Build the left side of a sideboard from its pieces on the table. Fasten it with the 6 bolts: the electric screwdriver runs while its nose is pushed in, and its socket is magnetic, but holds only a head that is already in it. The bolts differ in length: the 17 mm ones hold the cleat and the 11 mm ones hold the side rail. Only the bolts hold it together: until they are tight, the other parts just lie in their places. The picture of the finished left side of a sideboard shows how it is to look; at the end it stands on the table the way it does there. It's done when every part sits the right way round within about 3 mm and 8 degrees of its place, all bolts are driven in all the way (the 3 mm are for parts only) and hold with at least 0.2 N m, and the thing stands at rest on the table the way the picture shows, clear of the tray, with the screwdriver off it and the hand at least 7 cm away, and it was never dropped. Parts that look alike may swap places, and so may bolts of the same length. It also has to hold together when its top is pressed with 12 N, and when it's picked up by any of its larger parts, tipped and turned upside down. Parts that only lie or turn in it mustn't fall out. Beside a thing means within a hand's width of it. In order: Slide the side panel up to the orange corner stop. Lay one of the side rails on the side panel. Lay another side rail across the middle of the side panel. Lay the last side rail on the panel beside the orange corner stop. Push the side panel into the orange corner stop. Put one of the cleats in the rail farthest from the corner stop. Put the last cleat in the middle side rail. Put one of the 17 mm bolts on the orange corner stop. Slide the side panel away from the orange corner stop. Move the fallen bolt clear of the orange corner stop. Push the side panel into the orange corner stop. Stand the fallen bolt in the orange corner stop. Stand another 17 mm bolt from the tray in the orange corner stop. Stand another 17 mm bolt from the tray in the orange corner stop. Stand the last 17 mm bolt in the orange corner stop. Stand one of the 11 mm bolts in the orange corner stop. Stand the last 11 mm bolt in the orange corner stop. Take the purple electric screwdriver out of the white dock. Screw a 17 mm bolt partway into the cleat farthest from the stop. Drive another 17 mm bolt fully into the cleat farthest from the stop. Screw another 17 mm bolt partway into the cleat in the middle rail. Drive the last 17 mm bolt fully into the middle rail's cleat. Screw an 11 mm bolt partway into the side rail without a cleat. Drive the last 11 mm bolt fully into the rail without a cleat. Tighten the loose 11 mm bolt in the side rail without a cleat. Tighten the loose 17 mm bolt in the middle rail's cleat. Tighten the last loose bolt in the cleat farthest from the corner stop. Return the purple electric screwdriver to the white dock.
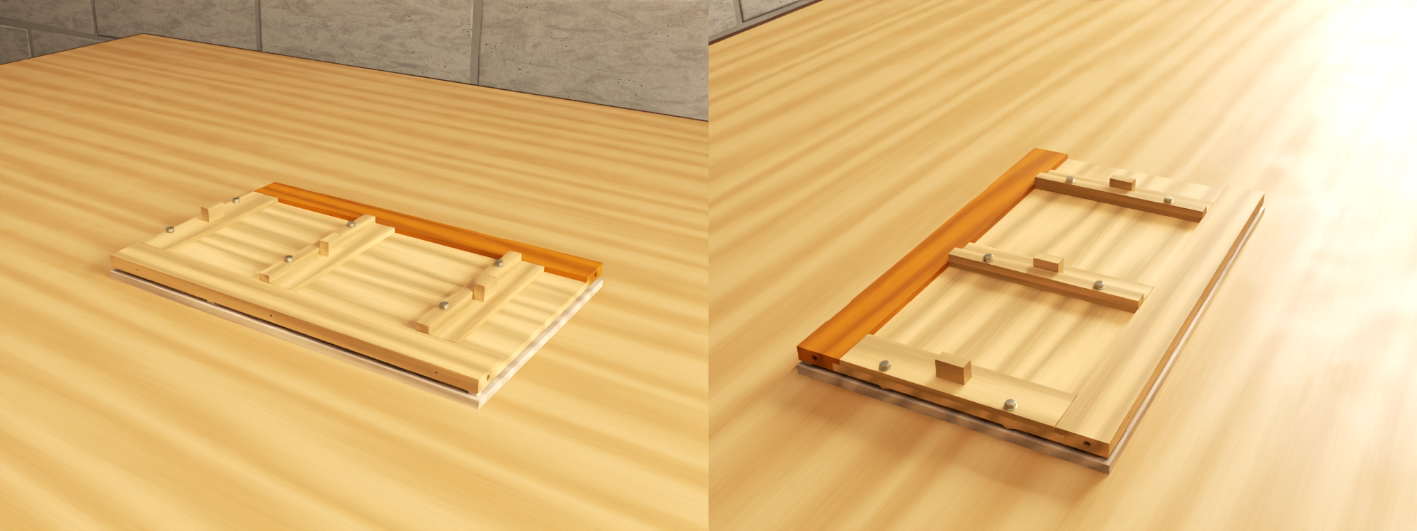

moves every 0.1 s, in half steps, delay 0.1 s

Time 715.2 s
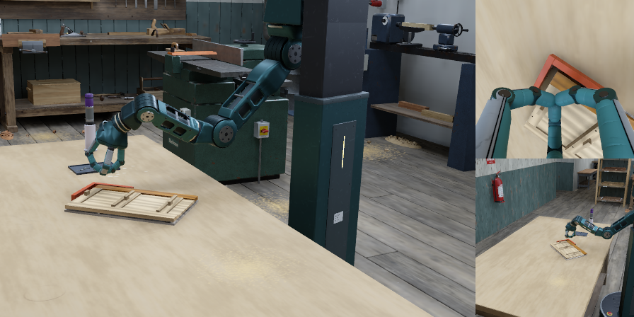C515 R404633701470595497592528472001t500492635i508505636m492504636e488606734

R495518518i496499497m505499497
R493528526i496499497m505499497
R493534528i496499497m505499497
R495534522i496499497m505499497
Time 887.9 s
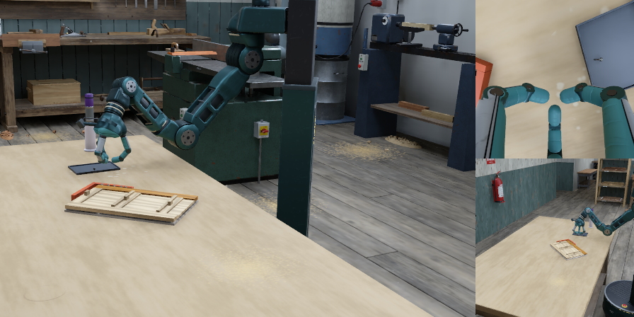C515 R400635744492600503539500592018t500483636i515509636m485509637e456620782

R475502563496530492500
R480502551498524494500
R488500535498516496500
R493500520500510498500
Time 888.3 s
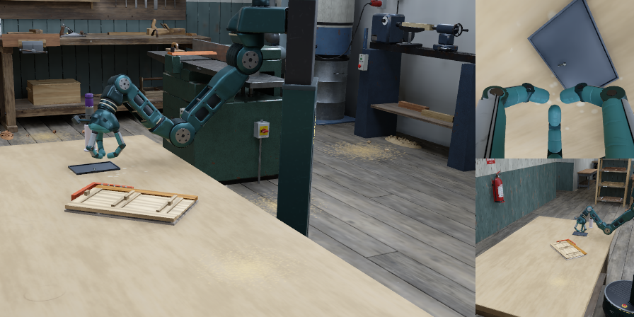C515 R395636757499600501557500582018t500483636i515509636m485509637e453620789

R496500508500504498500
hold
hold
hold
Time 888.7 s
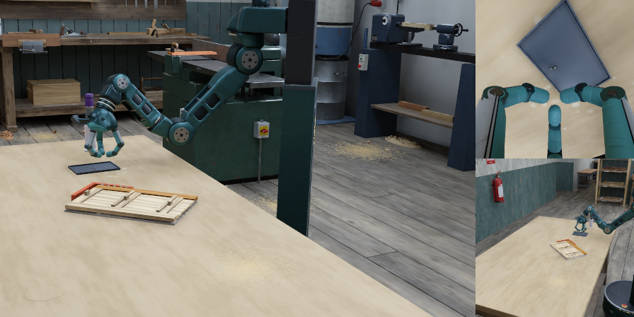C515 R394636759500600500561500579018t500483636i515509636m485509637e452620790

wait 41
R498502500
R490510502500502500500
R482520503500504500500
R472532503500506502500
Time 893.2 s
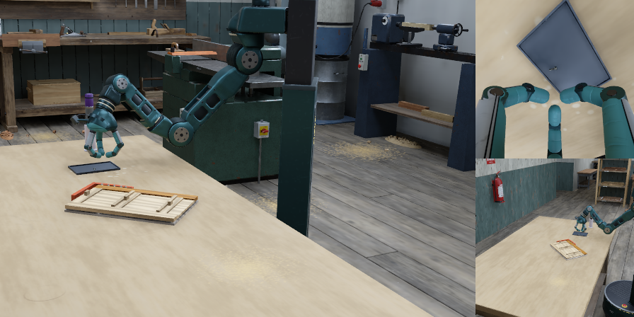C515 R393637759500600500561500579018t500483636i515509636m485509637e452620790

R466542504500508502500
R472540503
R484534503
R494524502
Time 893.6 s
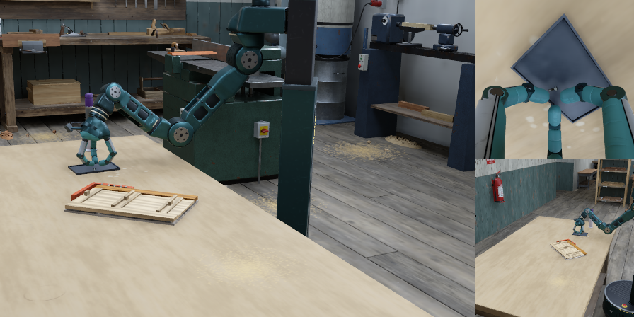C515 R387644760500600500565500576018t500483636i515509636m485509637e452620791

R498516500500502500500t500503500i498499500m503498500
R500508500t500501500i499499500m502499499
R500506500t500503499i496498498m504498497
Rt500504498i495497497m505497497
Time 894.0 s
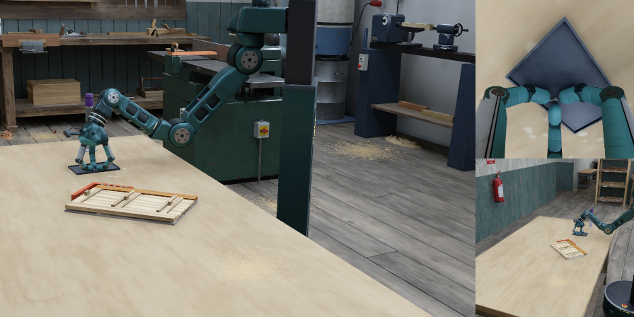C515 R386648760500600500565500576014t500484636i514508636m487508636e453621792

Ri495497497
hold
Rt500502499i498499499m503499499
Ri498499500
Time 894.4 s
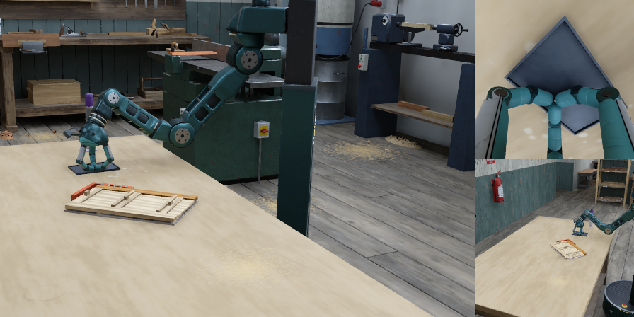C515 R387648760500600500565500576005t500488634i509505633m491505634e453621792

hold
Rt500502500i498499500m502499500
hold
hold
